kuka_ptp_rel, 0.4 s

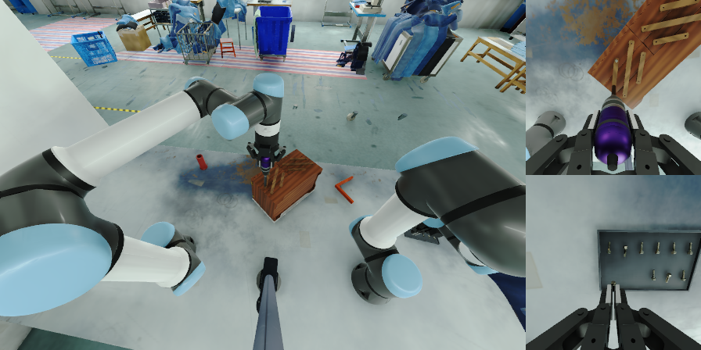R joints -69 -8 146 138 90 117, 295 -652 52, 0 1 -100, -9 -100 -1, 2. L joints 35 -7 94 86 90 35, 341 63 368, -1 1 -100, 0 -100 -1, 36. Camera -87 11 856, 60 9 -80, 15 -99 0

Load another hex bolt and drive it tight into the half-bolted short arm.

R: PTP_REL {A1 -0.65, A2 -1.24, A3 -0.88, A4 -3.40, A5 -1.26, A6 -2.67}
R: GRIP(1.4)
L: PTP_REL {A1 -0.04, A2 0.05, A3 0.16, A4 0.21, A5 0.00, A6 -0.04}
L: GRIP(25.7)
